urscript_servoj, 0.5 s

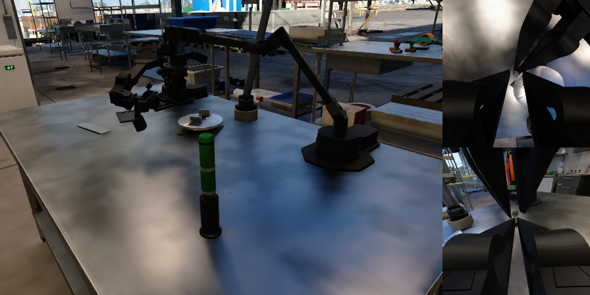R joints 38 55 50 81 94 74, 365 27 143, -70 71 -13, 71 70 0, 3. L joints 56 38 44 0 99 41, 356 33 170, 0 0 -100, -26 -97 0, 17. Camera 915 945 438, -58 -71 -40, -77 64 -3
servoj([0.6687, 0.9635, 0.8794, 1.4170, 1.6424, 1.2875]) # right
rq_move(244) # right
servoj([0.9749, 0.6597, 0.7608, 0.0000, 1.7215, 0.7146]) # left
rq_move(188) # left

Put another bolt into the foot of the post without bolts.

rq_move(255) # right
servoj([0.9751, 0.6536, 0.7835, 0.0014, 1.7050, 0.7144]) # left
rq_move(198) # left
